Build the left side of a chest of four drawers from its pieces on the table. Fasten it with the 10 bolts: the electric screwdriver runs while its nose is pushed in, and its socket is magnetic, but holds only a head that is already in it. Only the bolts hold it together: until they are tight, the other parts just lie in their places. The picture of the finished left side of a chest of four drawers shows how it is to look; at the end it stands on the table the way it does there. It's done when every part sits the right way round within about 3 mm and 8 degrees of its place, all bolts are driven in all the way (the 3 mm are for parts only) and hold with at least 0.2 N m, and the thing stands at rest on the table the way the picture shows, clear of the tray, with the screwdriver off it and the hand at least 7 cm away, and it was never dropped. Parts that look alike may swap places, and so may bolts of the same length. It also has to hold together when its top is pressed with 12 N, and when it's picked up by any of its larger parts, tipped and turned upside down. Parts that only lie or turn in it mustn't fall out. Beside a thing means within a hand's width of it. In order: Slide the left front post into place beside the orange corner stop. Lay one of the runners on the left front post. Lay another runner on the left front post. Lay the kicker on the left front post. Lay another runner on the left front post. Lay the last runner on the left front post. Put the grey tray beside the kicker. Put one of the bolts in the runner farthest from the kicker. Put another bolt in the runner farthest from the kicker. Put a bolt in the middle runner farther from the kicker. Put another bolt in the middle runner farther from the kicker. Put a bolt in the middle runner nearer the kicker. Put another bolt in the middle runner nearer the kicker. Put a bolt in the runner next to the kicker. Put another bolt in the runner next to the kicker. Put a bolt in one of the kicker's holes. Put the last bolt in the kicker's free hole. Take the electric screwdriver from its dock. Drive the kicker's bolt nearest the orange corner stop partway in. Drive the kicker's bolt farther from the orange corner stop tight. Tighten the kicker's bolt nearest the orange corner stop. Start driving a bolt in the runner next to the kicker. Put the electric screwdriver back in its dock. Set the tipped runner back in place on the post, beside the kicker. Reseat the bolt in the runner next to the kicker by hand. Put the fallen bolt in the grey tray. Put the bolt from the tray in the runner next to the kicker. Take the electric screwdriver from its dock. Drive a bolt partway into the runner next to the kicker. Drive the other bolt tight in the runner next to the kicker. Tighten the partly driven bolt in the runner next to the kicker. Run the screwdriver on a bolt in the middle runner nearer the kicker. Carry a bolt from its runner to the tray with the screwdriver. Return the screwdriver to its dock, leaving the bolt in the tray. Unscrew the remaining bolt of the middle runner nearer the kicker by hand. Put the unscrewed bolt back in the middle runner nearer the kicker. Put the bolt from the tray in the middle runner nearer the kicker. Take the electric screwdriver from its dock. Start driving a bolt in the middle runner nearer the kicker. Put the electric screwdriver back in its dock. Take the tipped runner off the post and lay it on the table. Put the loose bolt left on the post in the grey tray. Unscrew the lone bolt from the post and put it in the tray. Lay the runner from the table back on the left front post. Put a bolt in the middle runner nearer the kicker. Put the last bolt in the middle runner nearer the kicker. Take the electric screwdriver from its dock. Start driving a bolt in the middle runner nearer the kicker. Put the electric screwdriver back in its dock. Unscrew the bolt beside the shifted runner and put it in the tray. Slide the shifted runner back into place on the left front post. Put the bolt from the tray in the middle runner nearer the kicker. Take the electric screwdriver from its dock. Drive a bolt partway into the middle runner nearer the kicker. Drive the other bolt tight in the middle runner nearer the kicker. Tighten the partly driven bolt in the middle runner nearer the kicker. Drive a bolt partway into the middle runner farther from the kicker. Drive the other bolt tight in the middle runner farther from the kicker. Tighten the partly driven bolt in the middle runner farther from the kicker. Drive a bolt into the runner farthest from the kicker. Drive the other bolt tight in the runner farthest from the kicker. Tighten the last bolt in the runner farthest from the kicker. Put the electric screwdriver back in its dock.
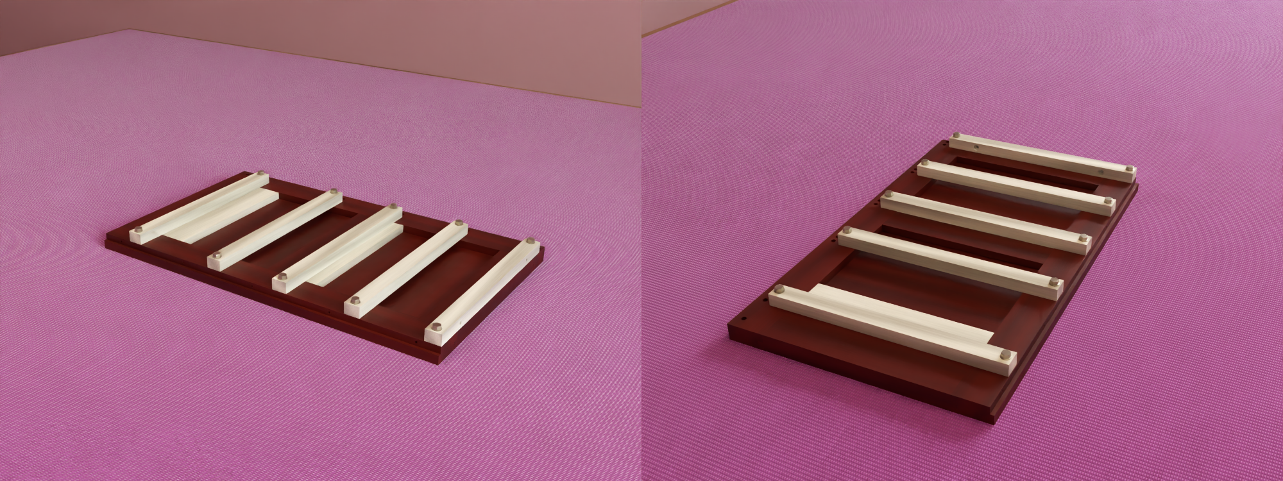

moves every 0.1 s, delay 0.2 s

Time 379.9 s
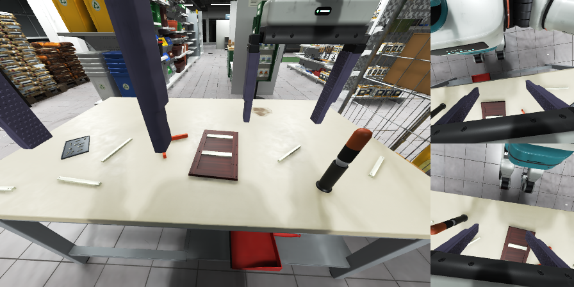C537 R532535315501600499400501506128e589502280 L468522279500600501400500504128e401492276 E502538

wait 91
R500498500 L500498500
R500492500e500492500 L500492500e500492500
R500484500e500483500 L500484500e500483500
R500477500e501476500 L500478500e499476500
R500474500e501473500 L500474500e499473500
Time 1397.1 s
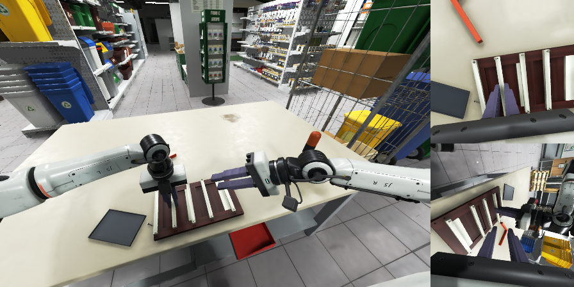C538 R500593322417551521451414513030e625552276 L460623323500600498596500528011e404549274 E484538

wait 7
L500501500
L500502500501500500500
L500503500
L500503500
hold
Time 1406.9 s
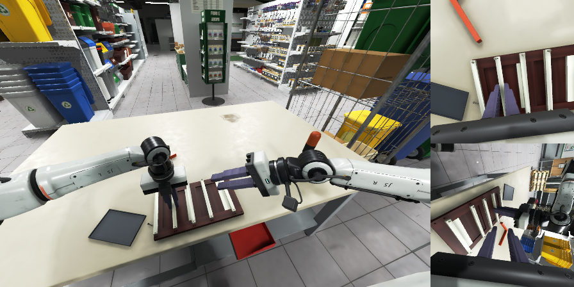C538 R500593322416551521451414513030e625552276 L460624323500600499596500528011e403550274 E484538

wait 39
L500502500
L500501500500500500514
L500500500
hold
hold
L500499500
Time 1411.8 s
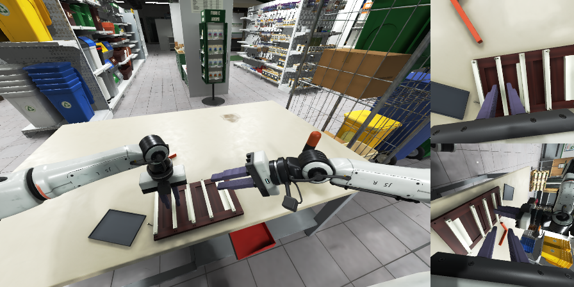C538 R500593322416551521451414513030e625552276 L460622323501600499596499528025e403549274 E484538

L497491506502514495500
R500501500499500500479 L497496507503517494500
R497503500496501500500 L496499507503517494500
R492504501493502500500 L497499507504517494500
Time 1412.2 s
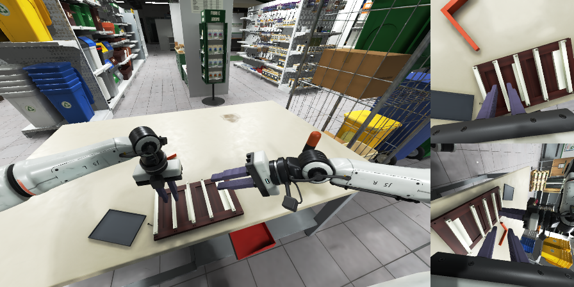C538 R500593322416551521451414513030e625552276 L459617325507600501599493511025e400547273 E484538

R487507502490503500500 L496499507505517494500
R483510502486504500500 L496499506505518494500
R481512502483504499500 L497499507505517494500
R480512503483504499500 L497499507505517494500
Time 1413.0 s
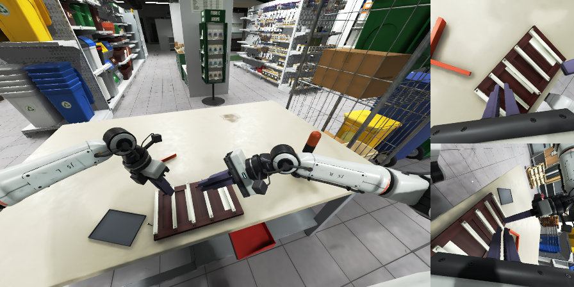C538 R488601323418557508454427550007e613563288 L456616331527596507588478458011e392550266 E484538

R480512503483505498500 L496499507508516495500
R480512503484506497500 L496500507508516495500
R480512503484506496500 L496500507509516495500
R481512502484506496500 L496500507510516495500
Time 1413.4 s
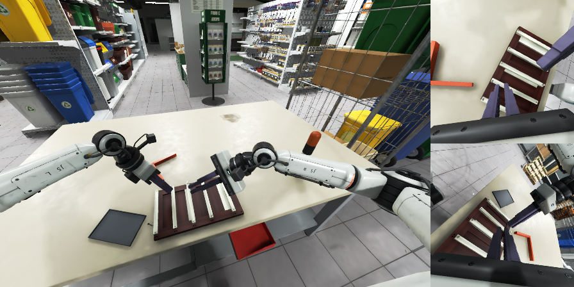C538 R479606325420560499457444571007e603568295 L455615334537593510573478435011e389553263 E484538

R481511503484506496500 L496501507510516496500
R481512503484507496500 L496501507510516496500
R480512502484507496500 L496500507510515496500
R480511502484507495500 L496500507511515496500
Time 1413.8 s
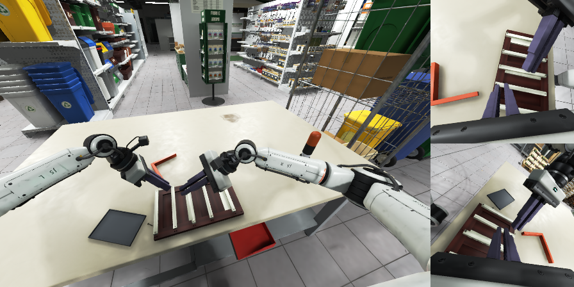C538 R470611326424564491461466586007e591572300 L454615337546588513553485417011e388556260 E484538

R481511502485507495500 L497501506510514496500
R482511502486506495500 L497503505509512497500
R487512502489505496500 L499506504506508498500
R491513501493504497500 L499510502503504499500
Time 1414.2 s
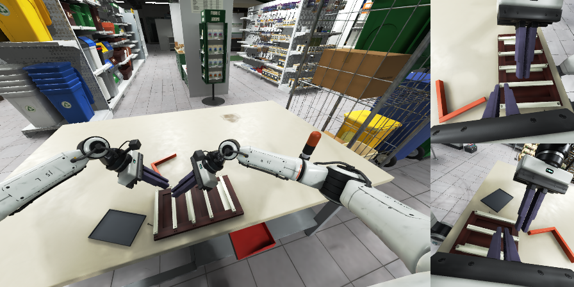C538 R462616326427566483469491595007e580573304 L452615340554583515533495406011e387559259 E484538

R496513500496502499500 L500508500
R499512500 L500504500
R499508501 L500503500
R499505500 L500503500
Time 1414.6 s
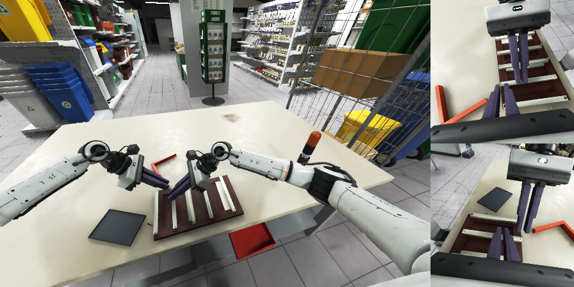C538 R458622327428566479473502596007e573575305 L452618340557581516528499404011e388562258 E484538

R500504500
R501505500500500499500
hold
hold
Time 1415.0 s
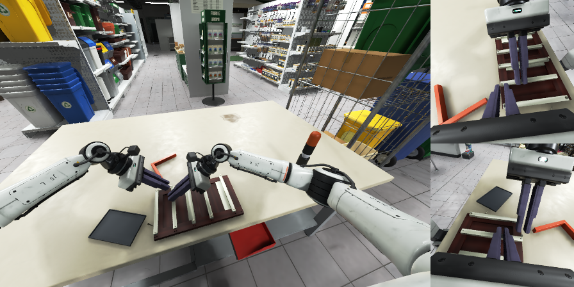C538 R458623327427566479473501596007e572576305 L452619341556581516528499404011e388562258 E484538

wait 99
L501501501
L502504501
L503506502
L503506502
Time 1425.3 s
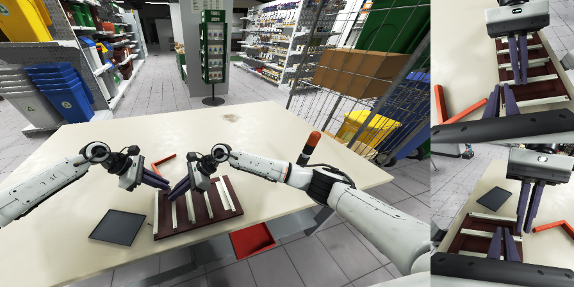C538 R458623327427566479473501596007e572576305 L452619341556581516528499404011e388562258 E484538

L503504501
L502503501
L501503501
L500503500
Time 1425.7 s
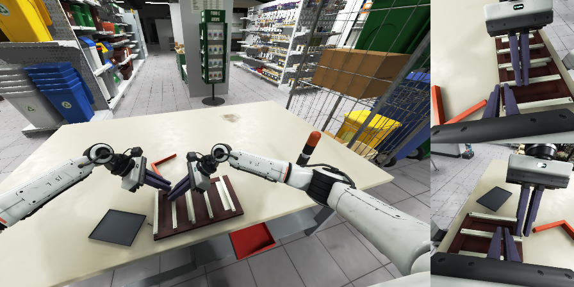C538 R458623327427566479473501596007e572576305 L453621341556581515528499404011e390563259 E484538

hold
hold
L500501500500500499488
hold
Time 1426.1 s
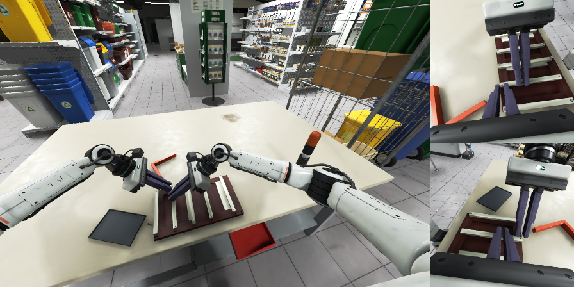C538 R458623327427566479473501596007e572576305 L454622341556581516528499404011e390564259 E484538

hold
hold
hold
hold
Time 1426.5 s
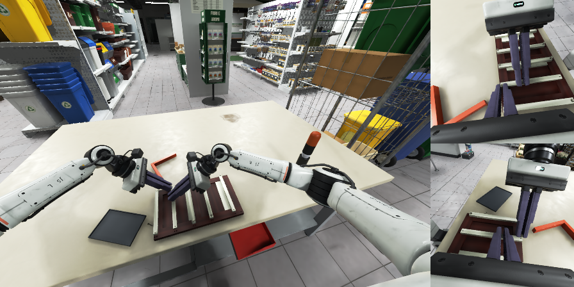C538 R458623327427566479473501596007e572576305 L454622341557581516528499404007e390564259 E484538

hold
hold
hold
L500499500
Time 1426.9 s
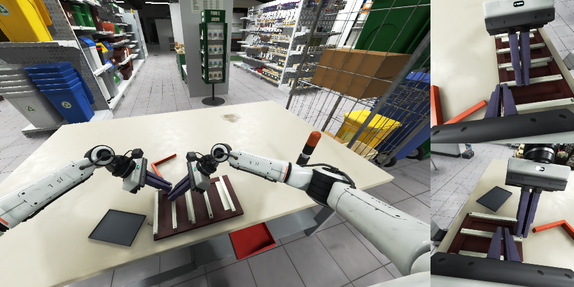C538 R458623327428566479473501596007e572576305 L454622341557581516528499404006e390564259 E484538

L499499501500500500500
hold
L500499501
hold
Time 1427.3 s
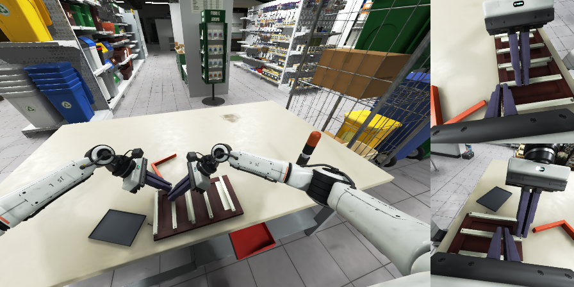C538 R458623327427565479473501596007e572576305 L454622341557581515528498404006e390564259 E484538

hold
hold
hold
hold
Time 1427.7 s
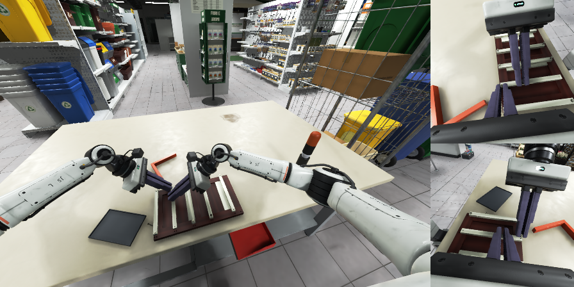C538 R458623327427565479473501596007e572576305 L454622341557581515528498404006e390564259 E484538

hold
hold
hold
hold
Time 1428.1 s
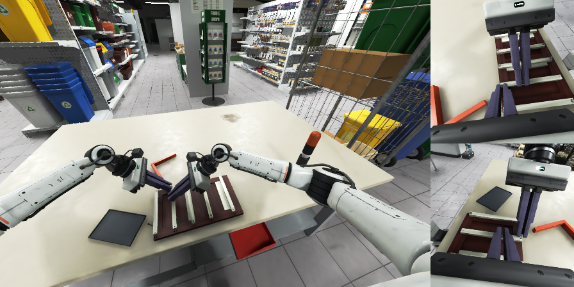C538 R458623327427566479473501596007e572576305 L454622341557581516528499404006e390564259 E484538

hold
hold
hold
hold
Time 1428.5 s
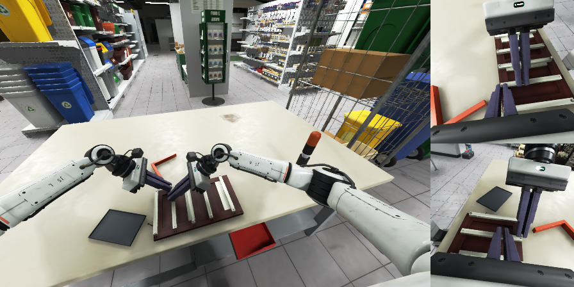C538 R458623327427566479473501596007e572576305 L454622341557581515528498404006e390564259 E484538

hold
hold
hold
hold
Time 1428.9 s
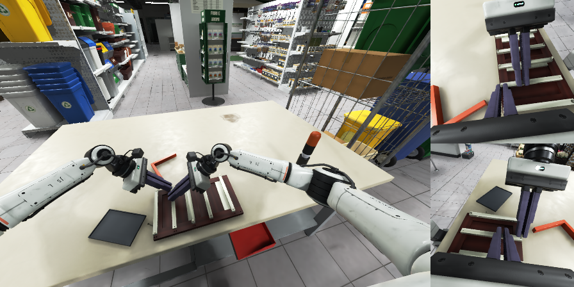C538 R458623327428566479473501596007e572576305 L454622341557581516528499404006e390564259 E484538

hold
hold
hold
hold
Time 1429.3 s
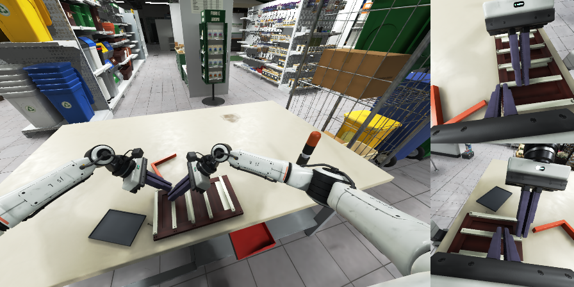C538 R458623327427566479473501596007e572576305 L454622341557581516528499404006e390564259 E484538

hold
hold
hold
hold
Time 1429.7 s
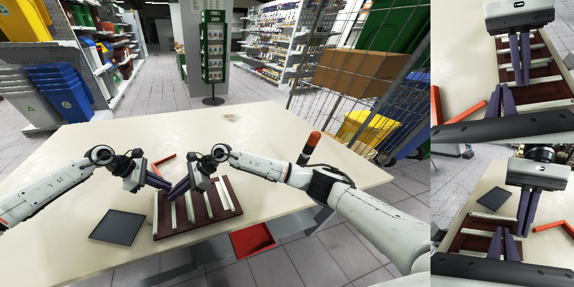C538 R458623327427566479473501596007e572576305 L454622341557581516528499404006e390564259 E484538

hold
hold
hold
hold
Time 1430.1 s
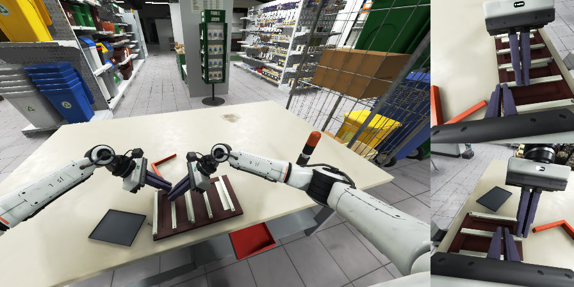C538 R458623327427566479473501596007e572576305 L454622341557581516528499404006e390564259 E484538

hold
hold
hold
hold
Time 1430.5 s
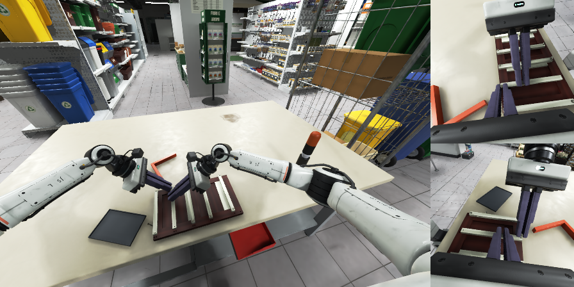C538 R458623327427566479473501596007e572576305 L454622341557581516529499404006e390564259 E484538

hold
hold
hold
hold
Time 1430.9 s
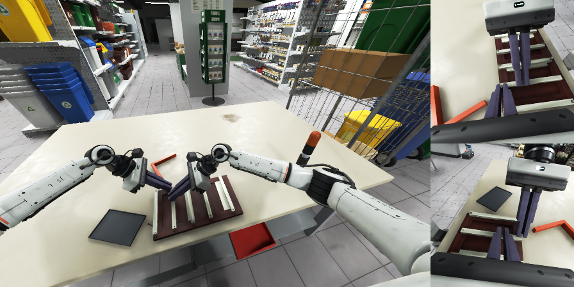C538 R458623327427565479473501596007e572576305 L454622341557581516529499404006e390564259 E484538

hold
hold
hold
hold
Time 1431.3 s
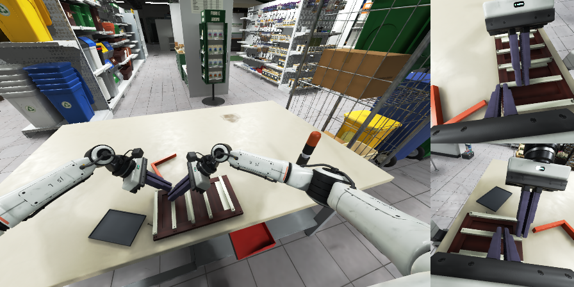C538 R458623327427565479473501596007e572576305 L454622341557581515528498404006e390564259 E484538

hold
hold
hold
hold
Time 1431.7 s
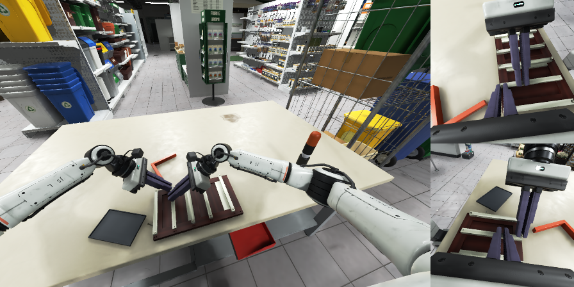C538 R458623327427566479473501596007e572576305 L454622341557581515528499404006e390564259 E484538

hold
hold
hold
hold
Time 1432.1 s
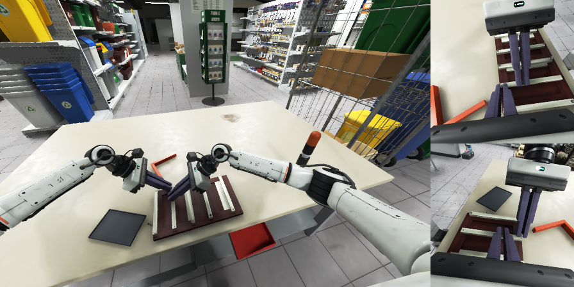C538 R458623327427565479473501596007e572576305 L454622341557581516528499404006e390564259 E484538

hold
hold
hold
hold
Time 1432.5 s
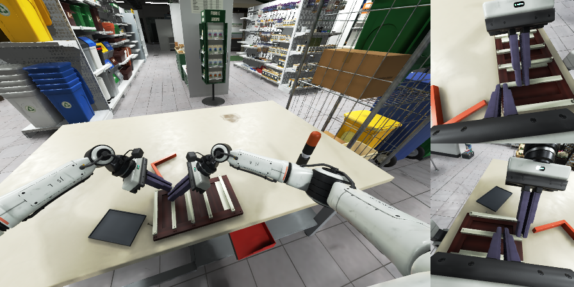C538 R458623327428566479473501596007e572576305 L454622341557581515528499404006e390564259 E484538

hold
hold
hold
hold
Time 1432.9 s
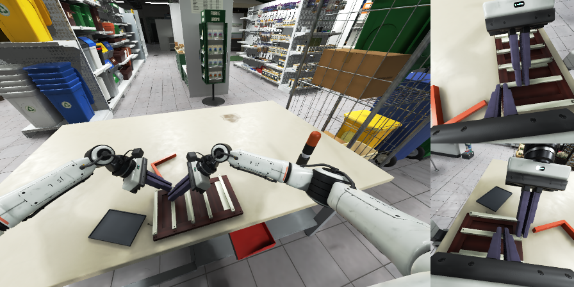C538 R458623327427566479473501596007e572576305 L454622341557581515528499404006e390564259 E484538

hold
hold
hold
hold
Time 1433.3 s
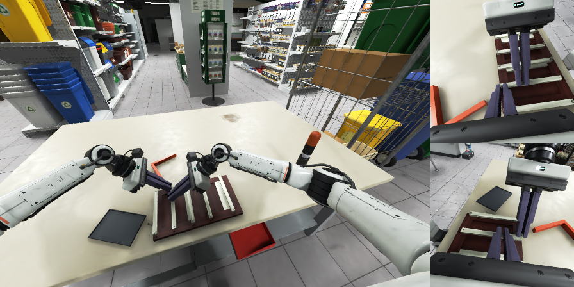C538 R458623327427566479473501596007e572576305 L454622341557581515528498404006e390564259 E484538

hold
hold
hold
hold
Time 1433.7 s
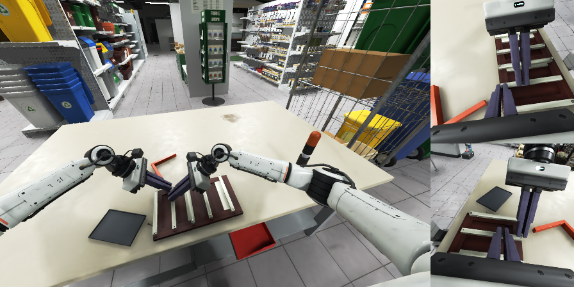C538 R458623327427566479473501596007e572576305 L454622341557581516528499404006e390564259 E484538

hold
hold
hold
hold
